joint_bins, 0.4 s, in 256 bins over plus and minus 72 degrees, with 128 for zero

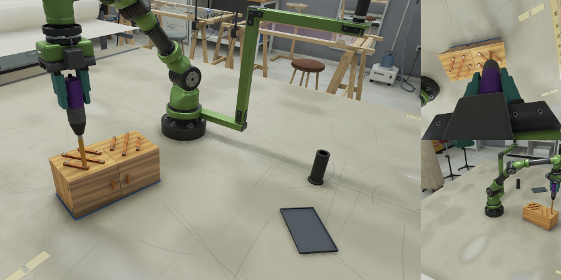R joints 19 35 47 58 -64 118 -94, 482 48 1060, 1 2 -100, 96 -28 0, 37. Camera 879 607 1348, -75 -42 -51, -52 85 6

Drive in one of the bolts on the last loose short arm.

127 127 126 129 130 126 144 73
